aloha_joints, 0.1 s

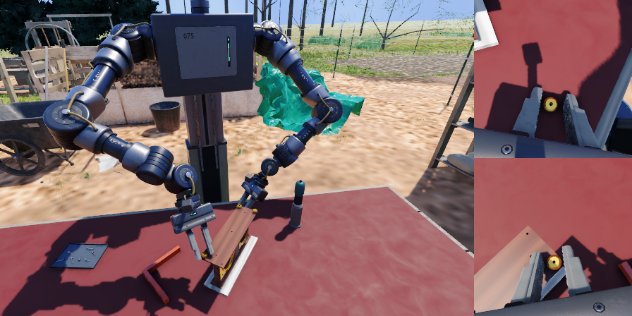R joints 61 29 -100 90 -23 -48 -71, 604 -142 143, 62 14 -77, 21 -98 0, 25. L joints 42 31 -111 94 -4 -19 -136, 335 54 19, 14 -63 -77, -98 -21 0, 28. Torso joints 906. Base. Camera 1040 -177 665, -84 26 -48, 30 95 -2
[0.733, 0.533, -1.933, 1.642, -0.078, -0.324, -2.372, 0.25, 1.056, 0.499, -1.742, 1.577, -0.401, -0.842, -1.231, 0.22, 0.906, 0.000, 0.000, 0.000]

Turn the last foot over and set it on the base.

[0.729, 0.528, -1.933, 1.630, -0.076, -0.317, -2.374, 0.25, 1.056, 0.499, -1.742, 1.576, -0.401, -0.841, -1.232, 0.22, 0.906, 0.000, 0.000, 0.000]
